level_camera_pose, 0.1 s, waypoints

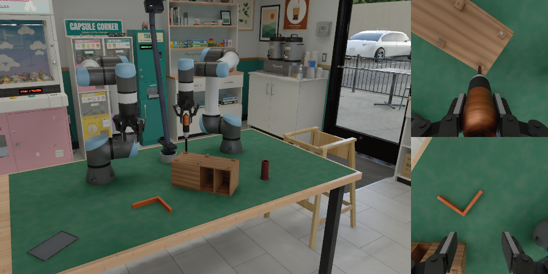R -309 427 1266, 0 100 0, -94 0 33, 55. L -97 435 1572, -1 100 1, -98 -1 -19, 33. Camera 758, 0 32 95, 100 0 0
R423607567500600500406500533055 L476609643499600501402499481033

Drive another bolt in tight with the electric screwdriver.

R423607567500600500405500532055 L476609643500600500402500481000
